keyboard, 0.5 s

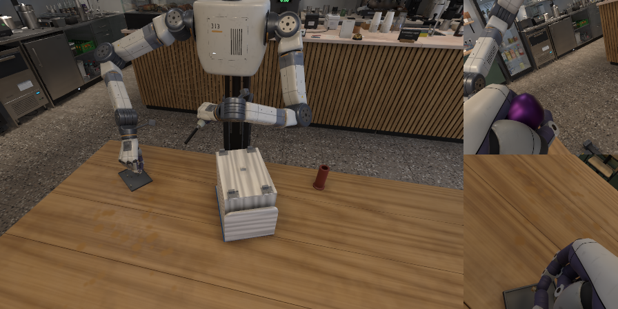R -380 648 718, 13 99 4, 3 3 -100, 0, tips 17 41 106, 19 54 107, 7 45 63, -10 43 56, -22 42 52. L -92 474 823, -12 87 48, 83 36 -44, 0, tips 36 -64 103, 19 -34 73, 5 -34 72, -9 -31 64, -21 -30 62. Base. Camera 712, 0 62 79, 100 0 0

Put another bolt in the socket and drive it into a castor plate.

R> d54 r38 s29 i2 q15 l4 little 0 0 -1
